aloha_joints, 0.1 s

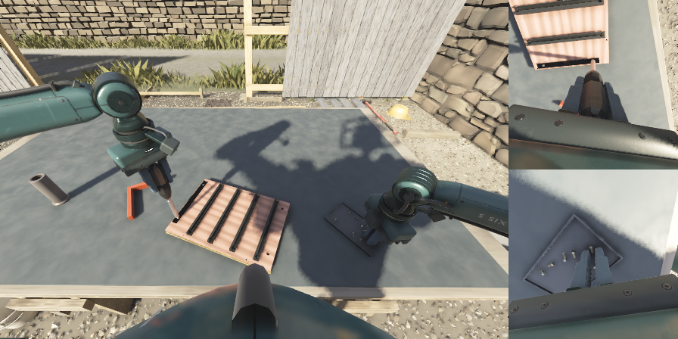R joints 56 71 -75 118 -108 80 133, 365 -316 19, -1 0 -100, -100 -7 1, 8. L joints 99 54 -95 111 97 -90 -72, 426 225 174, -1 -1 -100, -78 63 0, 30. Torso joints 334. Base. Head 0 43. Camera 112 0 507, 73 0 -68, 0 -100 0
[1.730, 0.939, -1.661, 1.934, 1.687, -1.569, -1.259, 0.27, 0.972, 1.242, -1.306, 2.058, -1.883, 1.398, 2.319, 0.08, 0.334, 0.000, 0.000, 0.000, 0.002, 0.749]

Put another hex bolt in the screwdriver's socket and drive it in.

[1.731, 0.939, -1.661, 1.935, 1.687, -1.568, -1.257, 0.00, 0.964, 1.239, -1.310, 2.053, -1.891, 1.388, 2.320, 0.08, 0.334, 0.000, 0.000, 0.000, 0.000, 0.749]
